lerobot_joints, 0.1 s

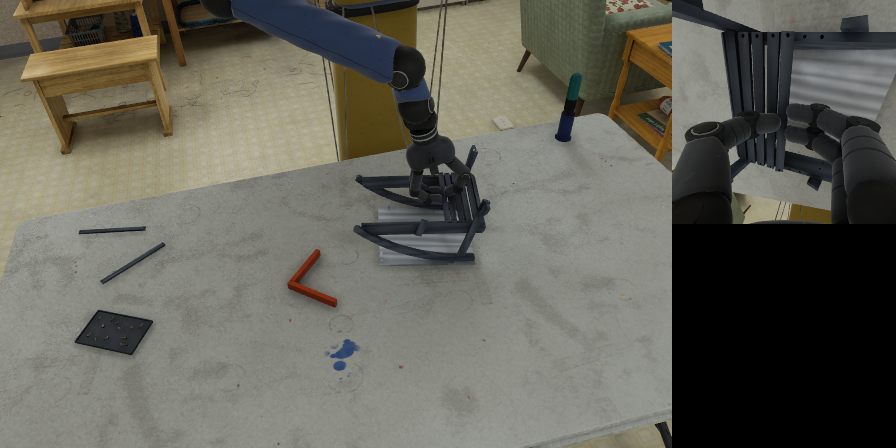R joints 82 32 -103 90 -58 -1 -109, 825 -83 130, 7 26 -96, -25 -93 -27, 5, tips 0 -16 159, 15 12 160, -15 12 160. Torso joints 839. Base. Camera 1864 -512 1038, -74 11 -66, 21 97 -7
{"j1.pos": 82.0, "j2.pos": 32.2, "j3.pos": -102.8, "j4.pos": 89.5, "j5.pos": -58.1, "j6.pos": -1.3, "j7.pos": -109.3, "grip.pos": 3, "thumb_x.pos": 0.0, "thumb_y.pos": -15.7, "thumb_z.pos": 159.2, "index_x.pos": 15.2, "index_y.pos": 11.9, "index_z.pos": 159.9, "middle_x.pos": -15.2, "middle_y.pos": 11.9, "middle_z.pos": 160.1, "t1.pos": 839.0, "forward.pos": 0.0, "left.pos": 0.0, "turn_left.pos": 0.0}

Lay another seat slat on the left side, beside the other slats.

{"j1.pos": 82.0, "j2.pos": 32.2, "j3.pos": -102.8, "j4.pos": 89.6, "j5.pos": -58.1, "j6.pos": -1.3, "j7.pos": -109.3, "grip.pos": 0, "thumb_x.pos": 0.0, "thumb_y.pos": -11.6, "thumb_z.pos": 157.2, "index_x.pos": 15.2, "index_y.pos": 7.9, "index_z.pos": 156.9, "middle_x.pos": -15.2, "middle_y.pos": 8.1, "middle_z.pos": 158.8, "t1.pos": 839.0, "forward.pos": 0.0, "left.pos": 0.0, "turn_left.pos": 0.0}
